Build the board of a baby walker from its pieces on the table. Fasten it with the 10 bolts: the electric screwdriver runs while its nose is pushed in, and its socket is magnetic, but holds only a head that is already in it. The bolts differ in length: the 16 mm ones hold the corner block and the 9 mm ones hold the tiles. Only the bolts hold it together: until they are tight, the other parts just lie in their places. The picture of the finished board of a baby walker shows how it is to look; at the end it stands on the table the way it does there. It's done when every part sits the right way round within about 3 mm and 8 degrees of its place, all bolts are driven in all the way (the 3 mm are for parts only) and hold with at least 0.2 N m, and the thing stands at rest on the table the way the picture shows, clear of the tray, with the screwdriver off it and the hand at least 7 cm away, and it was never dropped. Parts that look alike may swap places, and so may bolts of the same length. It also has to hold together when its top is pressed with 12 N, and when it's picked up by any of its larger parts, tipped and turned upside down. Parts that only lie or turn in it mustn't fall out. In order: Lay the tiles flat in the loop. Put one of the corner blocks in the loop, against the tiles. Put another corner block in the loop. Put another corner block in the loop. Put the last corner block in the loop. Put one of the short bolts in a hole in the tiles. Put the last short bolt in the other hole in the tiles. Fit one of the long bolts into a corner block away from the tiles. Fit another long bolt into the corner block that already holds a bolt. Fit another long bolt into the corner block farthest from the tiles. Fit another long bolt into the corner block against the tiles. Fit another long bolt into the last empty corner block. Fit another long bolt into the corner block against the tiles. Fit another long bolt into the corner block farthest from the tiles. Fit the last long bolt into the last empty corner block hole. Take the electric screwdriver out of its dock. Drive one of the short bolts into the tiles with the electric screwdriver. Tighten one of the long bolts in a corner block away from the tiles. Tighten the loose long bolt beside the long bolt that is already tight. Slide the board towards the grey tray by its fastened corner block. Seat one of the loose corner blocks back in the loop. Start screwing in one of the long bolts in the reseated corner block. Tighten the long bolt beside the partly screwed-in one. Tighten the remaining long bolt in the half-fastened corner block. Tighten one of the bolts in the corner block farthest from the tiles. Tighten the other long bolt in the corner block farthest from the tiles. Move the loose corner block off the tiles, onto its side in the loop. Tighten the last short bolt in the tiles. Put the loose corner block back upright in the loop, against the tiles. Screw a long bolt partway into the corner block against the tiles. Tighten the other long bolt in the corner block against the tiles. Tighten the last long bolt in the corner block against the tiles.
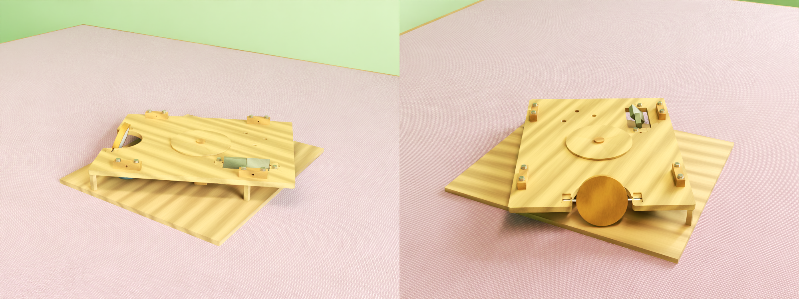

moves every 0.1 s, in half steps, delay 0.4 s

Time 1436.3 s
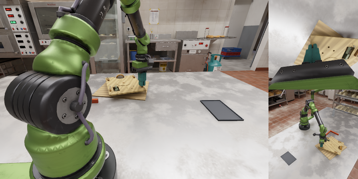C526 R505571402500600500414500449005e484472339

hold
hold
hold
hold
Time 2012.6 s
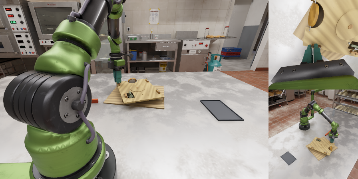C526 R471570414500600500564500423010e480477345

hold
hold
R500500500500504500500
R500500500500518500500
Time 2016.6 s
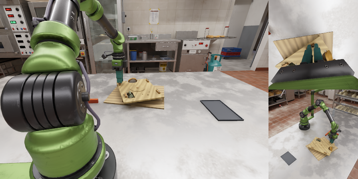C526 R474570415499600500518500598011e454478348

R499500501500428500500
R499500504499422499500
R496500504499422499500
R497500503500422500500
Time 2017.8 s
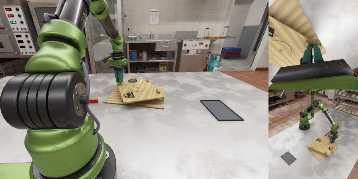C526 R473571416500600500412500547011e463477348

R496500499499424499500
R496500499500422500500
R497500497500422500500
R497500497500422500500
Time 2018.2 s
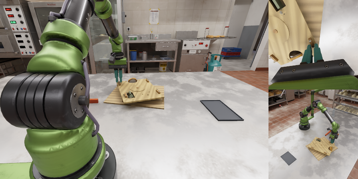C526 R472570416500600500400500491011e466477347

R497498497500422500500
R499498499500424500500
R499500499500424500500
R500500497500422500500
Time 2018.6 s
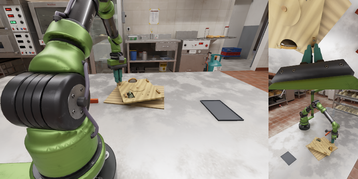C526 R471570416500600500421500439011e470476347

R498500496500422500500
R500500494500422500500
R501502496500422500500
R501502496500422500500
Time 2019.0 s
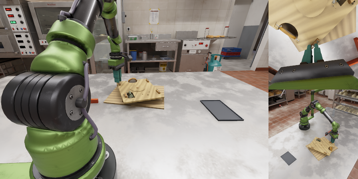C526 R471570416500600500466500406011e473476347

R501500496500428500500
R500500497500442500500
R501500499500460500500
R501500499500480500500
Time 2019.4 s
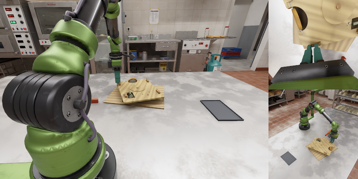C526 R470570415500600500523500403011e477476346

hold
hold
hold
hold
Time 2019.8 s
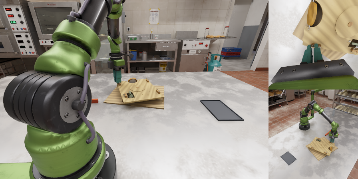C526 R471570414500600500562500422011e480477345

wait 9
R501502501
R501502501500500500497
R501500501500500500508
hold
R500500500
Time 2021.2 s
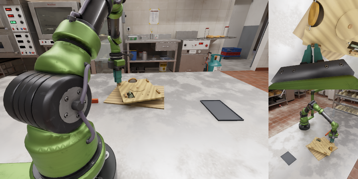C526 R471570414500600500564500423011e480477345

hold
R500500500500500500497
hold
hold
hold
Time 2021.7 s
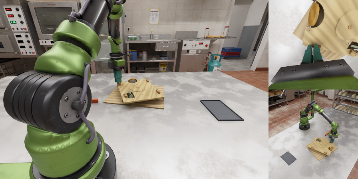C526 R471570414500600500564500423009e480477345

hold
R499500501500508500500
R499500501500522500500
R499500501500540500500
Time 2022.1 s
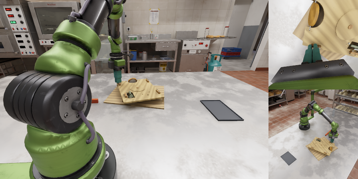C526 R471570414500600500564500423006e480477345

R497500503500560500500
R499498504500574500500
R499498504500578500500
R499500504500578500500
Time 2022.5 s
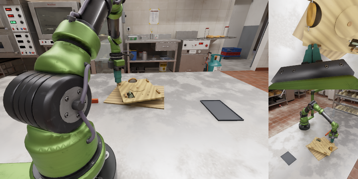C526 R471570414500600500555500417006e480477346

R499500504500576500500
R500500503500576500500
R500500503500578500500
R500500503500578500500
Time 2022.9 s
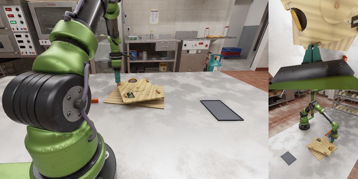C526 R471570415500600500505500400006e476477346

R503500503500578500500
R503500503500578500500
R503498503500578500500
R503498503500576500500
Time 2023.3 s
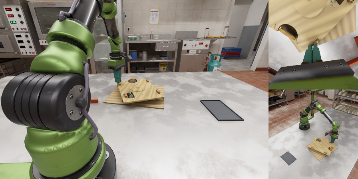C526 R471570416500600500450500413006e472477347

R503498500500576500500
R503498500500578500500
R503498500500578500500
R503498500500578500500
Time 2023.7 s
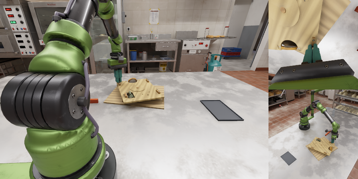C526 R471570416500600500411500454006e469477348

R504498498500578500500
R504500498500578500500
R504500498500576500500
R504500498500576500500
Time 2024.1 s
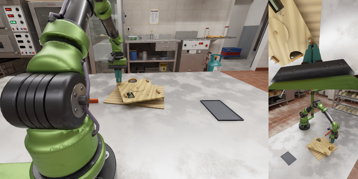C526 R472570416500600500400500510006e465477348

R503500497500578500500
R503500497500578500500
R503500497500578500500
R503500497500578500500
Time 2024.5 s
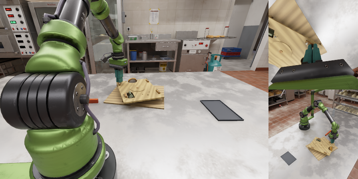C526 R473570416500600500421500562006e462477348

R503500497500578500500
R503500497500570500500
R503500497501554499500
R501502499500536497505
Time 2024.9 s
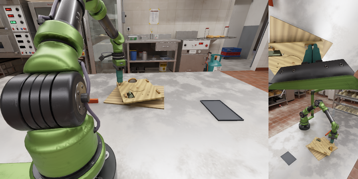C526 R473570415499600500468500595006e458477348

hold
R503502500500504500500
R500500500
R499500499500492500500
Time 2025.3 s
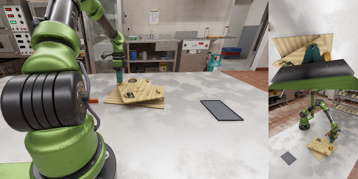C526 R473570415500600500514500599006e454478348

R497500500500478500500
R500500503500458500500
R502498504500438500500
R500498503500426500500
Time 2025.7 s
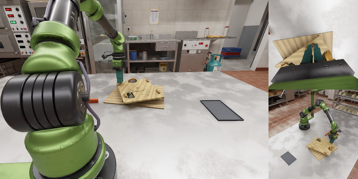C526 R474571415500600500518500598011e454478348

R499500504500424500500
R497500506500424500500
R497500503500422500500
R497500503500422500500
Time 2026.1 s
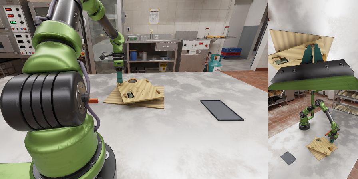C526 R474571415500600500482500598011e456478348

R497502503500422500500
R497502503500422500500
R496500502500422500500
R494498500500424500500
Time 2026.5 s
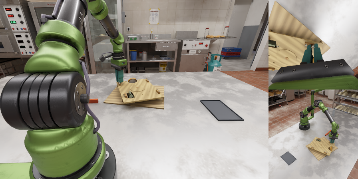C526 R473570416500600500432500573011e460477348

R496500499500424500500
R497500500500422500500
R496500499500422500500
R496500499501422499500
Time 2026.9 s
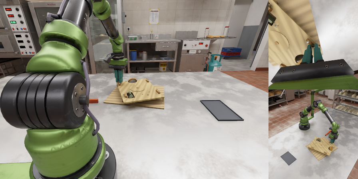C526 R472571416500600500403500524011e464477348

R497500497501422499500
R497498497499424499500
R497498497499424499500
R497500497500422500500
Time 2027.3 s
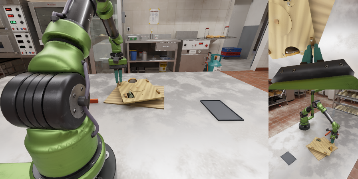C526 R471571416500600500405500468011e468477348

R497500497500422500500
R497500497500422500500
R498500496500424500500
R498500496500424500500
